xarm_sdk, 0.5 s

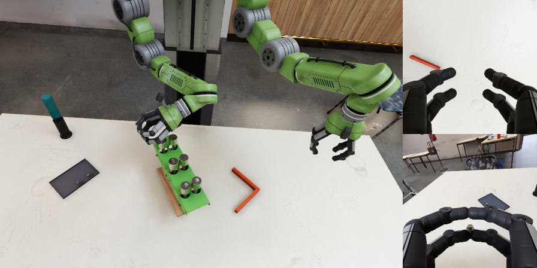R 456 -143 985, 46 -81 -37, -89 -42 -20, 0, tips 18 -7 128, 18 5 127, -18 8 129, -18 -7 129. L 499 442 1019, 0 0 -100, 35 94 0, 42, tips 18 29 147, 18 -29 147, -18 -29 146, -18 29 147. Base. Camera 970 25 1591, -66 4 -75, -2 100 7
right.set_servo_cartesian([456.3, -143.5, 984.5, -151.5, -65.4, -91.2])
right.set_gripper_position(0)
right.move_thumb(18.4, -7.1, 127.8)
right.move_index(18.4, 4.5, 127.1)
right.move_middle(-18.4, 8.1, 128.6)
right.move_ring(-18.4, -7.4, 128.6)
left.set_servo_cartesian([498.8, 441.8, 1019.0, 179.9, 0.0, 159.6])
left.set_gripper_position(283)
left.move_thumb(18.4, 29.1, 146.6)
left.move_index(18.4, -29.0, 146.6)
left.move_middle(-18.4, -28.9, 146.4)
left.move_ring(-18.4, 29.2, 146.5)
base.move(0.0, 0.0, 0.0)

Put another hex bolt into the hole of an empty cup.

right.set_servo_cartesian([439.9, -81.6, 980.0, -178.8, -78.7, -61.2])
right.move_thumb(18.4, -3.6, 125.6)
right.move_index(18.4, -1.9, 123.7)
right.move_middle(-18.4, -1.6, 122.8)
right.move_ring(-18.4, 1.2, 122.7)
left.set_servo_cartesian([498.6, 442.0, 1018.8, 179.9, 0.0, 159.6])
left.set_gripper_position(281)
left.move_thumb(18.4, 28.2, 146.9)
left.move_index(18.4, -28.6, 146.7)
left.move_middle(-18.4, -29.5, 146.3)
left.move_ring(-18.4, 29.9, 146.6)
base.move(0.2, 0.0, 0.0)
